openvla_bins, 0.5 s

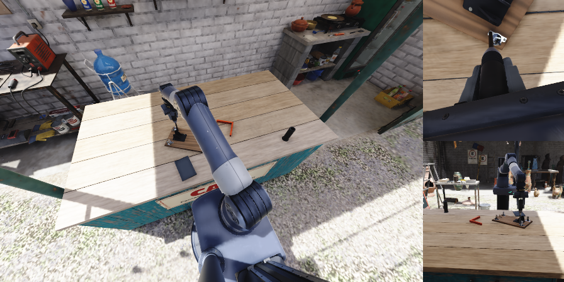R -253 -162 941, -9 45 89, -84 45 -32, 32. Base. Camera 1604, 0 -57 -82

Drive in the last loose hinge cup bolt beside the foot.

124 127 123 133 132 125 0 128 128 128
